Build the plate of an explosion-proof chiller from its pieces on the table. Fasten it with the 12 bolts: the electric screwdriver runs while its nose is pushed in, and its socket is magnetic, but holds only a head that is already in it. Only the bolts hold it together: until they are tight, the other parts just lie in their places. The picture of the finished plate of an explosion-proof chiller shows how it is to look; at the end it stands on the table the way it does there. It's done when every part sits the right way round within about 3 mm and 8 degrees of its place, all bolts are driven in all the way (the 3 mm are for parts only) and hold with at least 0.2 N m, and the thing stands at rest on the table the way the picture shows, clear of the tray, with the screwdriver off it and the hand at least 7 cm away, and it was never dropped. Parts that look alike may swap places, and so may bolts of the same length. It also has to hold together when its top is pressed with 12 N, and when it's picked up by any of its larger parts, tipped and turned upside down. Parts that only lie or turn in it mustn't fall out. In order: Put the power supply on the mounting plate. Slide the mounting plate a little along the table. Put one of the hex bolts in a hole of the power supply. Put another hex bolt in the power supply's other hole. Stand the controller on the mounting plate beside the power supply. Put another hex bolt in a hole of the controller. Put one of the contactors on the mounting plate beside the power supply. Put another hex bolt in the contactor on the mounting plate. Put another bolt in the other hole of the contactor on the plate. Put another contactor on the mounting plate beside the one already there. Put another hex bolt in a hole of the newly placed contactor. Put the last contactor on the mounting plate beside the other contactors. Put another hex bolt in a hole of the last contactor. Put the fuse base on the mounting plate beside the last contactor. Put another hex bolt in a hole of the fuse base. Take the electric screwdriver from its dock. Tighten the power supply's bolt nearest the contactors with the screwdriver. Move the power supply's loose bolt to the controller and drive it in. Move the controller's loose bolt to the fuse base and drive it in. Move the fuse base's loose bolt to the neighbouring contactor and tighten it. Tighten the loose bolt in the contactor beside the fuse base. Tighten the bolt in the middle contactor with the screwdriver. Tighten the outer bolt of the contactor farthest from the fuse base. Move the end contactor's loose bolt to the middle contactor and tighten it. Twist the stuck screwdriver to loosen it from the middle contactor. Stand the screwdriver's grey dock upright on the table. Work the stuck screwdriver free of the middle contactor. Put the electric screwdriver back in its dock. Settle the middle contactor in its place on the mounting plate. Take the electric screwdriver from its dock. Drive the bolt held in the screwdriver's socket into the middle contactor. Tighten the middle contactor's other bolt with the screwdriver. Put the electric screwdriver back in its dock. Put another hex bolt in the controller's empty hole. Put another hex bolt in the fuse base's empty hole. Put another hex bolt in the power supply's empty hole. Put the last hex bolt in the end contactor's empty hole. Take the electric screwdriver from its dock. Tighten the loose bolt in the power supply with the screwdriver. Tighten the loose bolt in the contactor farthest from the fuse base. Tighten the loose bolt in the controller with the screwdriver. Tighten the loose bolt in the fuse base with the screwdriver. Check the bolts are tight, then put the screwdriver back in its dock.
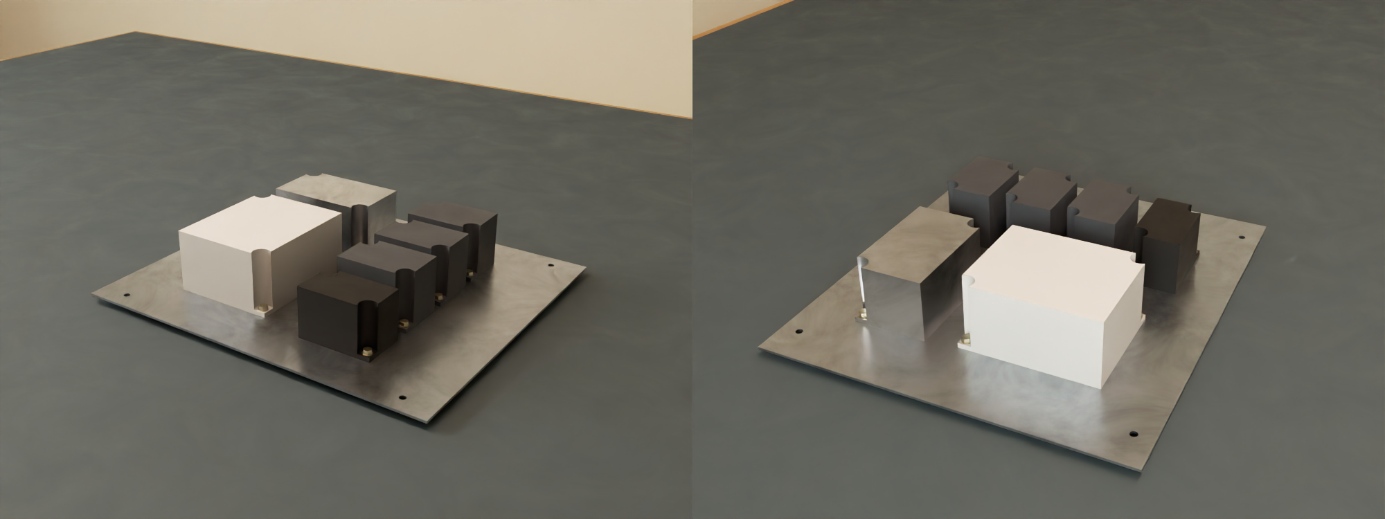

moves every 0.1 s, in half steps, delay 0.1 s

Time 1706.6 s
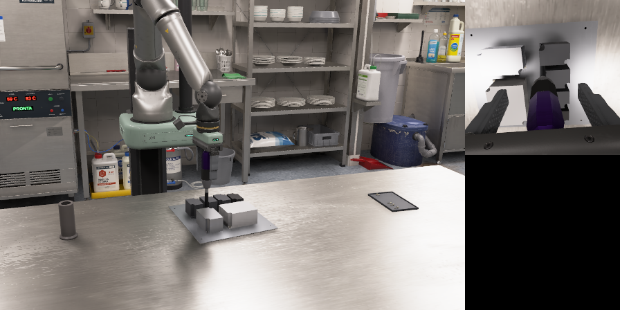C517 R482617582499600499451501587085e437489614

R497494497503466497500
R497496497502474499500
R500498500503484500500
R500498500
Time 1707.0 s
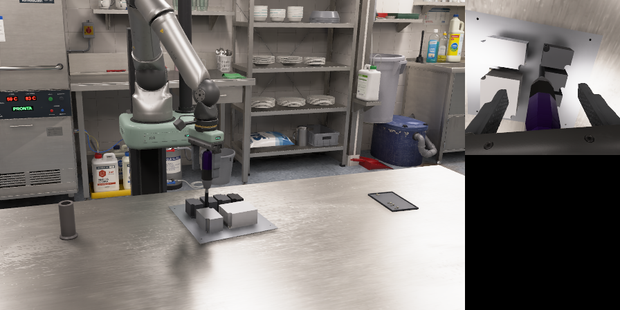C517 R481616582500600500432499574085e433490613

hold
hold
hold
hold
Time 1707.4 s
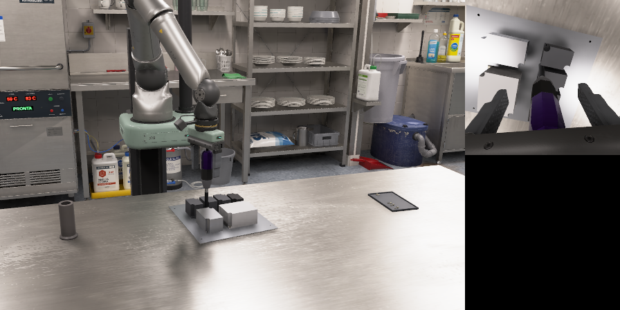C517 R481616582500600501430499572085e432490612

hold
hold
hold
hold
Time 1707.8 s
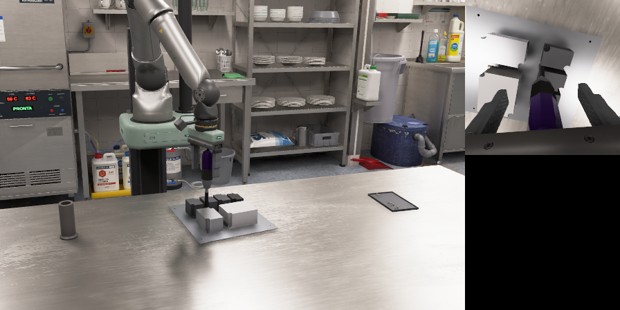C517 R481616582500600501431499572085e432490612

hold
hold
hold
hold
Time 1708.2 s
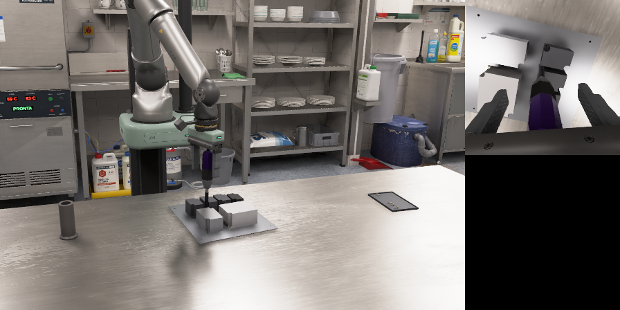C517 R481616582500600501431499572085e432490612

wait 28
R500500500500500500470
hold
R500502500
R502504499498500501500
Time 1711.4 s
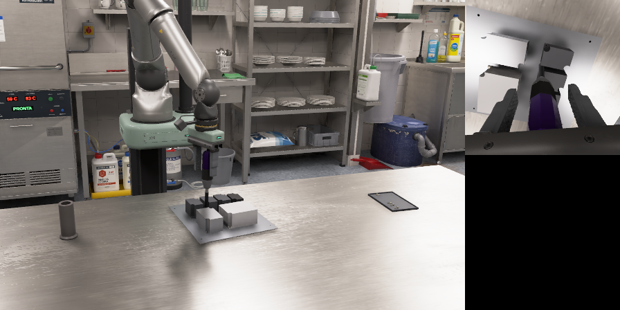C517 R481616582500600501431499572055e432490612

R503504500
R503504500498500501500
R501504502
R501504502498500501500
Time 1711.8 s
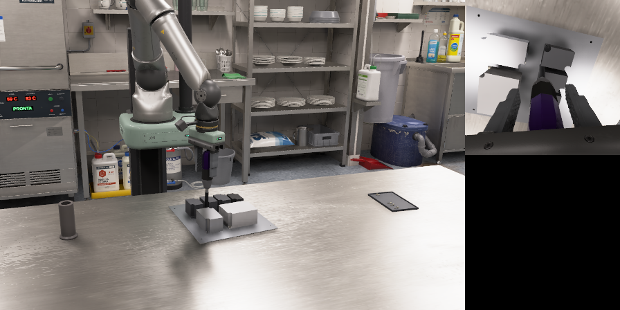C517 R481617582499600500431499572055e433490612

R501504502
R503502500498500501500
R502502499
hold
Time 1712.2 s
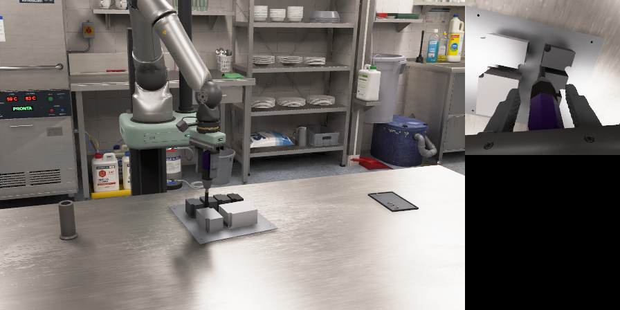C517 R482618582498600500431499572055e435490612

hold
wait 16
R500500500500500500460
R500500500500500500460
R500500500500500500460
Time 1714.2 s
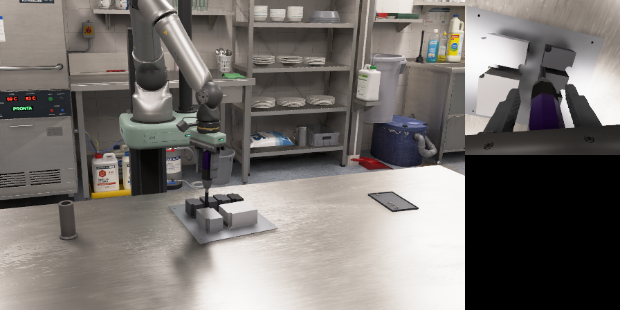C517 R482618582498600499431499572040e435490612

R500500500500500500490
R500500500500500500490
R500500500500500500490
hold
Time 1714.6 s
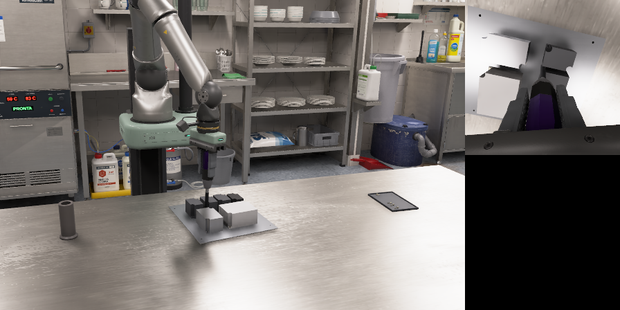C517 R482618582498600498430500572032e435490613

hold
R500498500
hold
hold
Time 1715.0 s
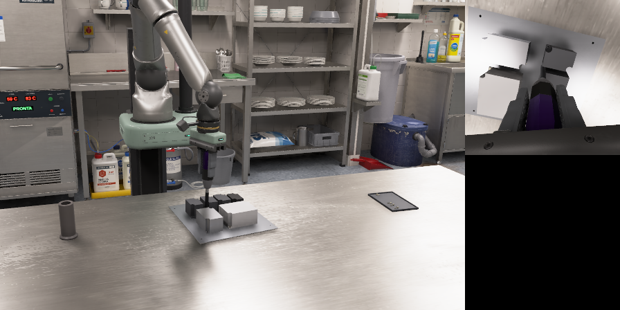C517 R482618582498600498430500572033e435490613

hold
hold
hold
hold
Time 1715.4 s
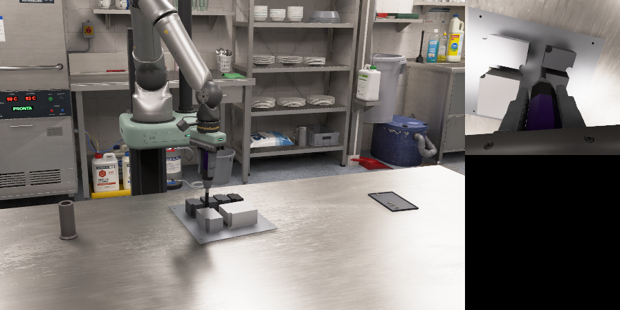C517 R482618582498600498430500572033e435490613

hold
R503500500504500499500
R503500497506500500500
R503500497507500499500
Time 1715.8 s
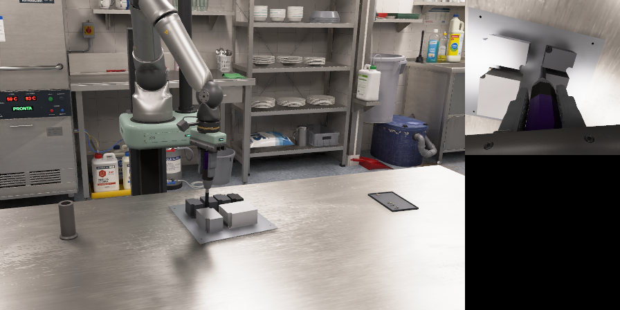C517 R482617581497600499430499572033e435490612

R503500497508500501500
R506500498508500501500
R506500498508502501500
R505500496508502501500
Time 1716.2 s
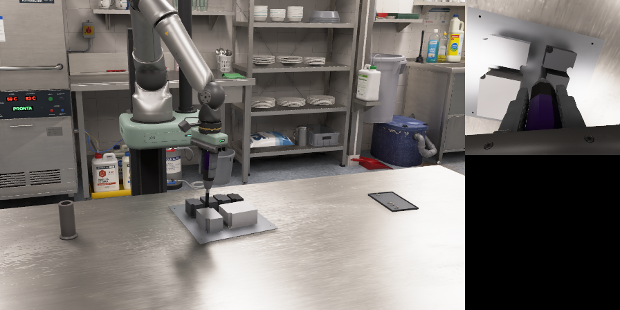C517 R482617581495600501430496572033e436491611

R503500495511500501500
R505500493511500501500
R505500496511502501500
R505500496510502502500
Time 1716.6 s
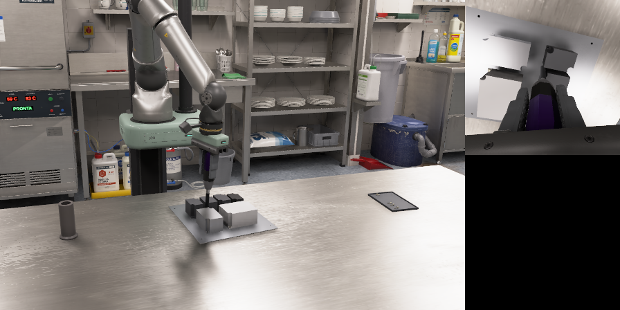C517 R483617580494600504431493572032e435493609

R506500498510500502500
R504500499
R503500500506500500500
hold
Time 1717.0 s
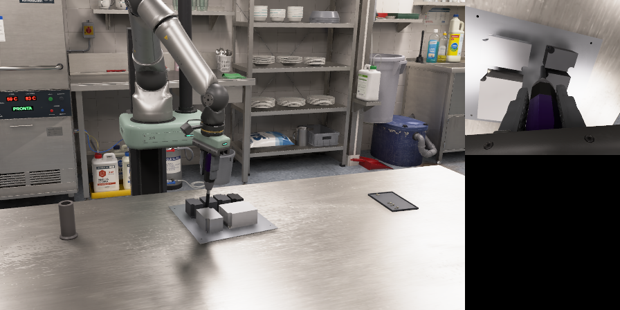C517 R483617579493599507431490572033e435495608

hold
hold
hold
hold
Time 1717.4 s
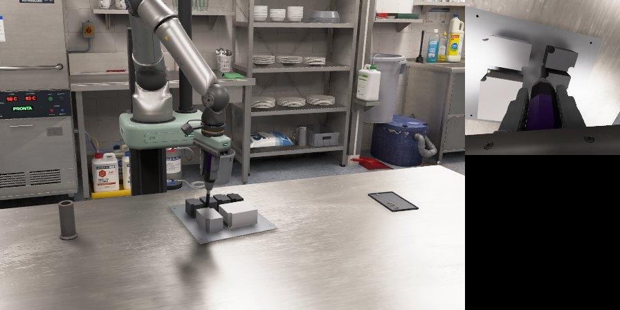C517 R483617578492599508431489572033e435496607

hold
hold
hold
hold
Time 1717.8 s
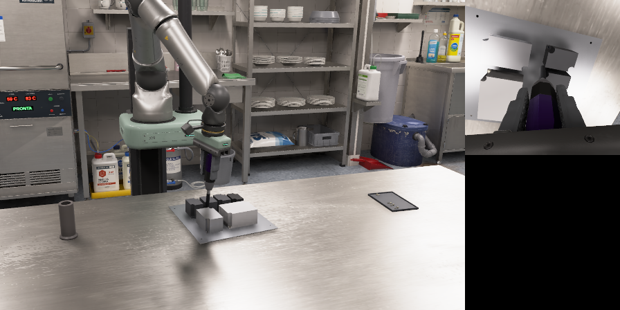C517 R484617578492599508431489571033e436496607

hold
R500504503503500500500
R501506502
R501510502506500500500
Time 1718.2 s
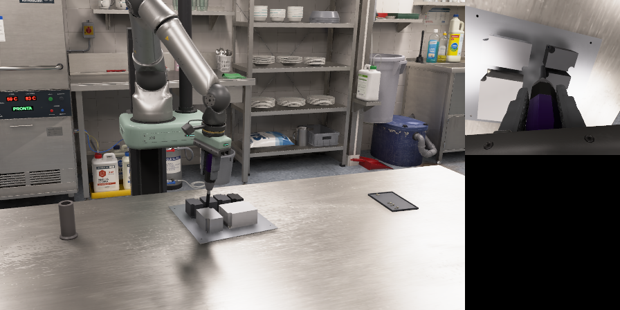C517 R484618578491599509431488571033e436496607

R503512500
R501512502506502500500
R501512502
R501514502504502499500
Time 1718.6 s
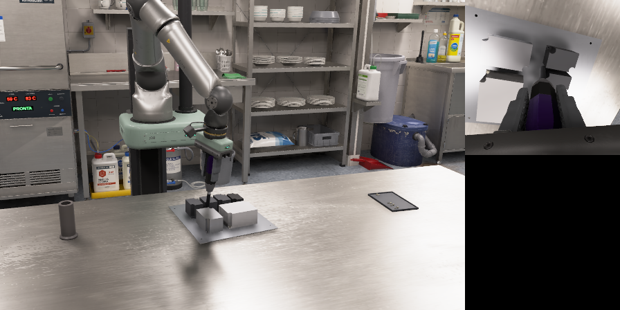C517 R484618577490599511431485571033e437498605

R501516502506500500500
R503520503
R503522503504500499500
R501524502506500500500
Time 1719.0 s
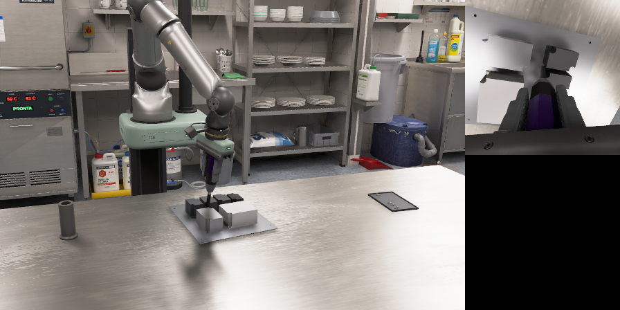C517 R485618577488599512432483571033e438499604

R501524502
R501524502504502499500
R501524502506502500500
R501524502
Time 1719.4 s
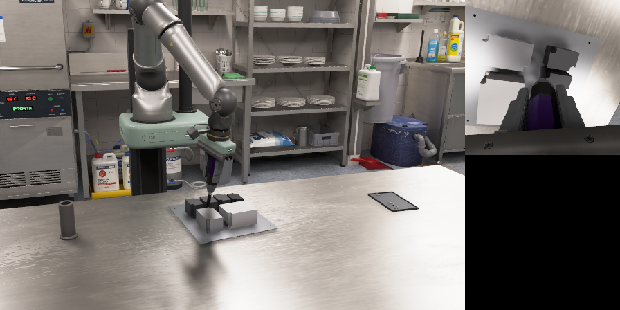C517 R485619576486598515432480571033e439501603

R500524503504500499500
R501524502506500500500
R501524502506500500500
R500522503504500499500
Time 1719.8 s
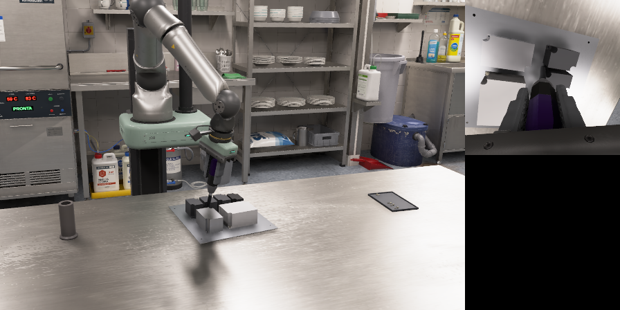C517 R486619576484597517433477570033e440503602

R500522503503500500500
R500522503504502502500
R500522503
hold
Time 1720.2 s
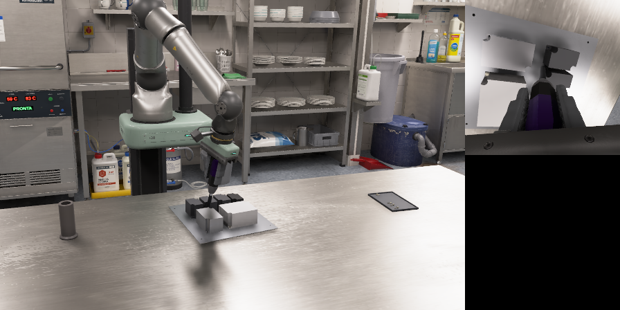C517 R487619575483597519433475570033e441504601

R498522504504500499500
hold
hold
hold
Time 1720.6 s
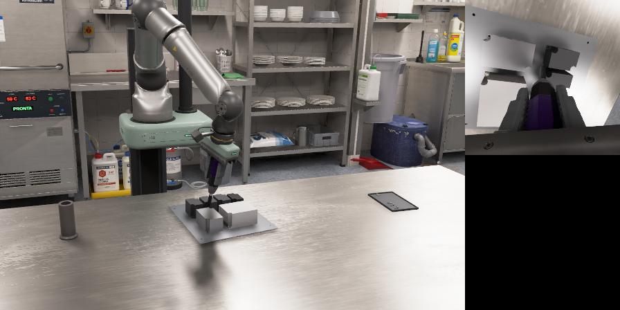C517 R487619575482597519433474569033e441505601

hold
hold
hold
hold
hold
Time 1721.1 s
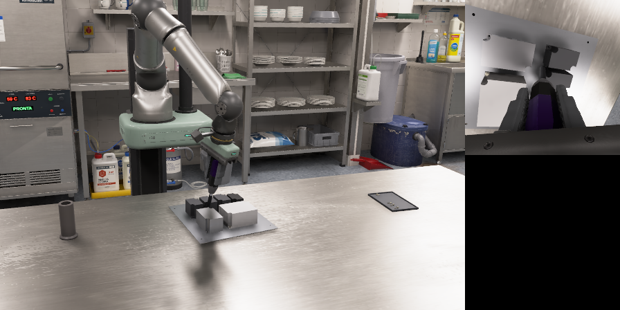C517 R487619575482597519433474569032e441505601

hold
hold
hold
hold
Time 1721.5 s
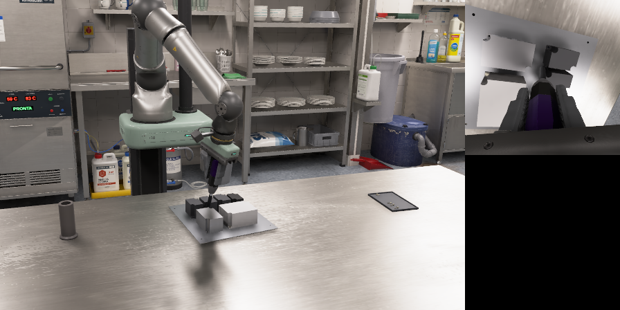C517 R487619575482597519433474569033e441505601

hold
hold
hold
hold
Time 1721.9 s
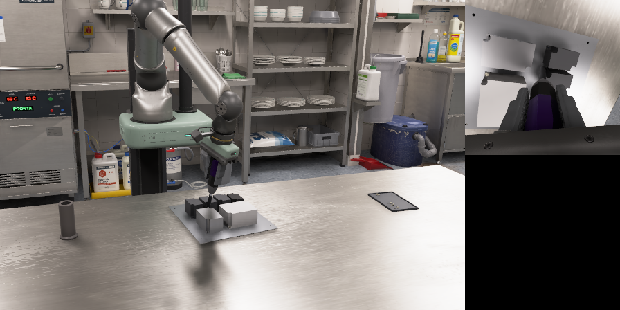C517 R487619575482597519433474569033e441504601

hold
hold
hold
hold
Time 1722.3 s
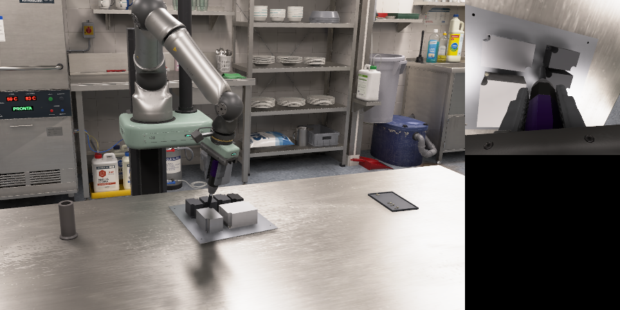C517 R487619575482597519433474569033e441505601

hold
hold
hold
hold
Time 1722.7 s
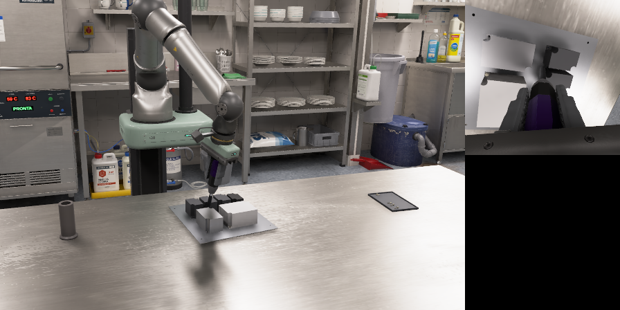C517 R487619575482597519433474569033e441505601

hold
hold
hold
hold
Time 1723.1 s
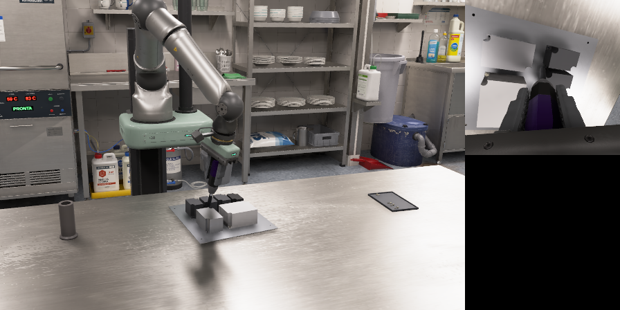C517 R487619575482596519433474569033e441505601

hold
hold
hold
hold
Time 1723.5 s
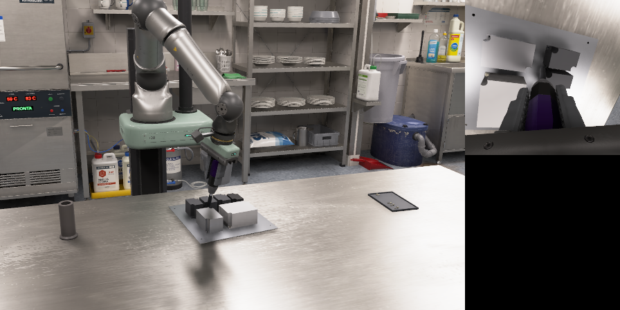C517 R487619575482597519433474569033e441505601

hold
hold
hold
hold
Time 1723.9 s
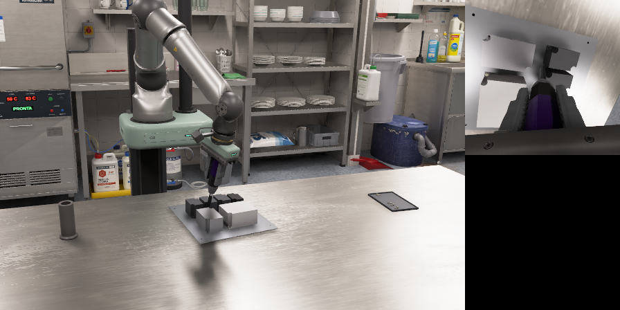C517 R487619575482596519433474569032e441505601

hold
hold
hold
hold
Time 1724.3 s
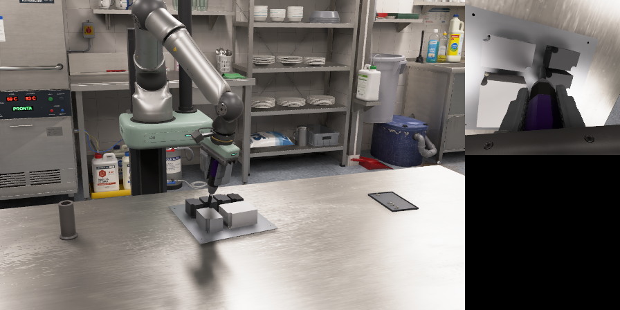C517 R487619575482597519433474569032e441505601

hold
R498518504
hold
hold
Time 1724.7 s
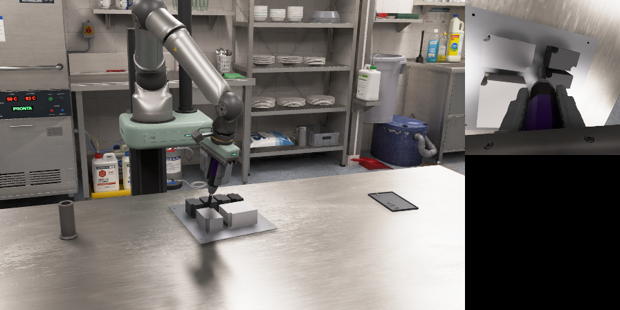C517 R487619575482597519433474569032e441505601

hold
hold
hold
hold
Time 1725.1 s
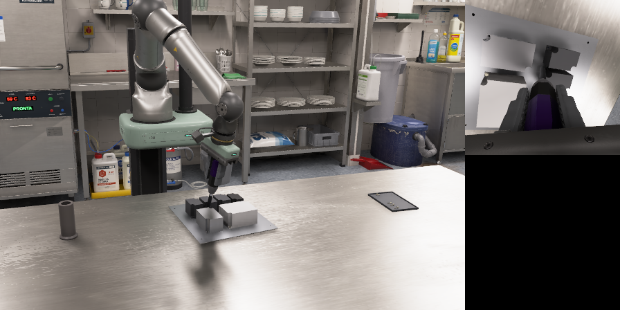C517 R487619575482597519433474569032e441505601

hold
hold
hold
hold
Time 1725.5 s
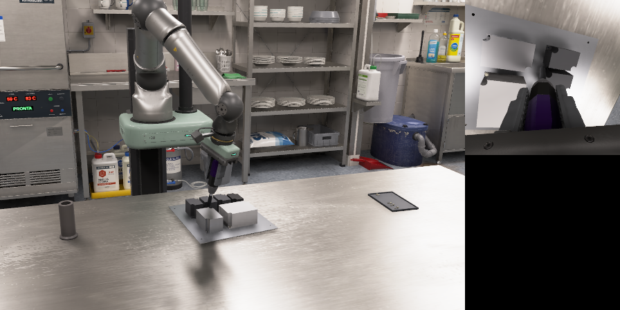C517 R487619575482597519433474569032e441505601

hold
hold
hold
hold
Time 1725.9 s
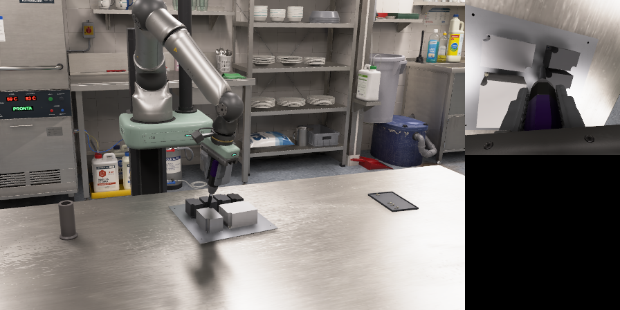C517 R487620575482596519433473569032e442505601

R498516504503502497490
R498516504503502497490
R498516504503500497490
hold
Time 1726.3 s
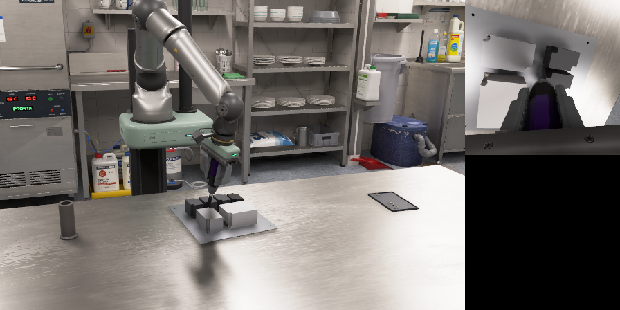C517 R487620575482596519433473569031e442505601

R498516504502502499500
hold
hold
R498514504
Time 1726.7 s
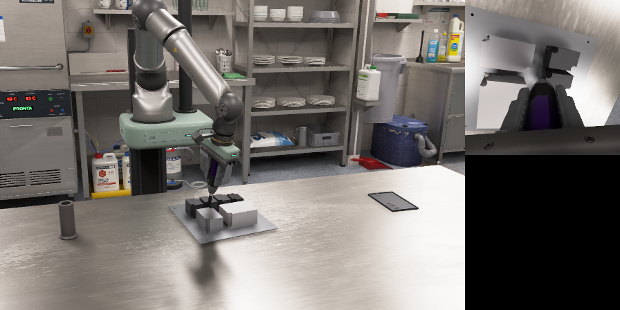C517 R487620575482596520433473570030e441505600

hold
hold
R498514504500500497500
hold
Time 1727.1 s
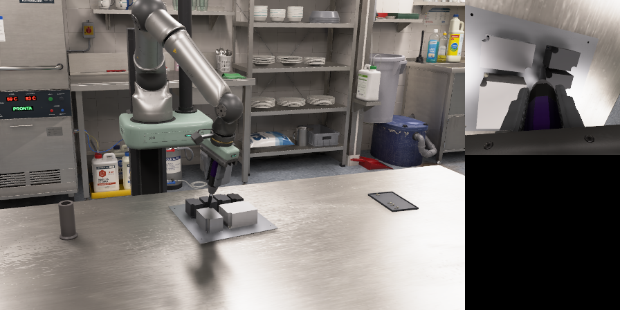C517 R487620575482596520433473569030e441506600

hold
hold
hold
hold
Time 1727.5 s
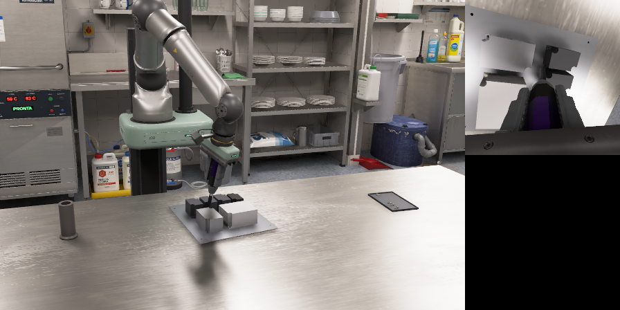C517 R487620575482596520433473569031e441505600

hold
hold
R498512504
R498510504
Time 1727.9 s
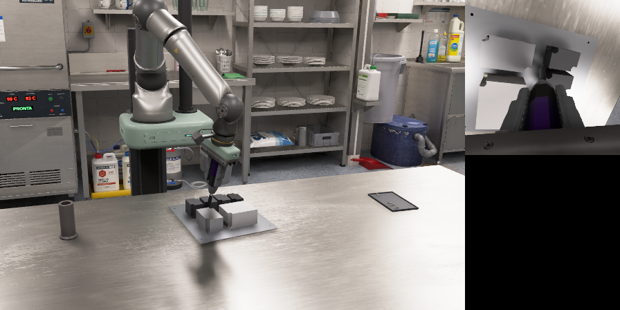C517 R487620575482596520433473569031e441505600

hold
R500512503
R501512502501500502500
R502512499
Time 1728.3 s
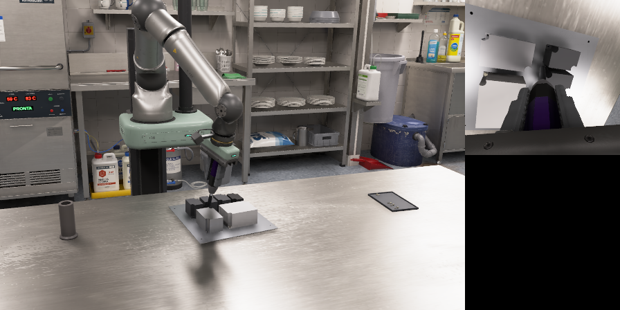C517 R487620575481596520433473569031e442506600

R500512497503502500500
R502512499503502500500
R502510499501500502500
R500512500501500502500
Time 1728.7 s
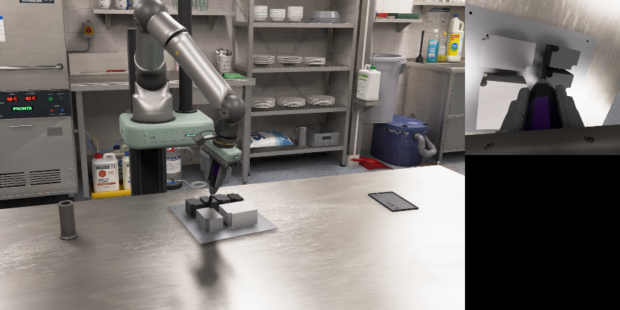C517 R488621574480595522434470569031e443507599

hold
hold
hold
hold
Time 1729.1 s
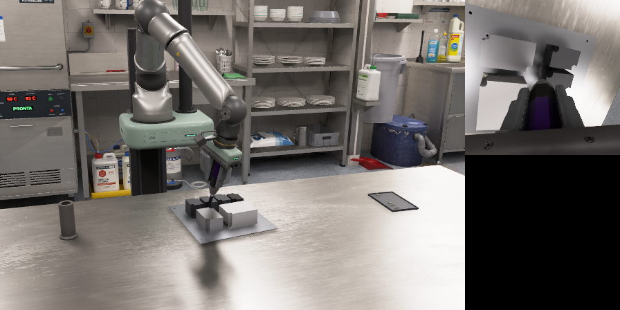C517 R488621574479595523434469569031e443508599

hold
hold
hold
hold
